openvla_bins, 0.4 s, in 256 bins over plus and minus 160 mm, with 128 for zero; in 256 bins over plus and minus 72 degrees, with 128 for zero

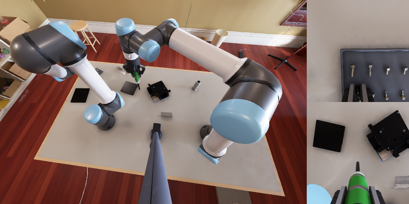R -109 -175 652, 0 42 91, 99 11 -6, 31. L -620 -249 1012, 0 41 91, 52 -78 36, 8. Camera 842, 0 -42 -91

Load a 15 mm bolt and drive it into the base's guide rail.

128 128 128 128 128 128 0 128 128 128 128 129 128 2
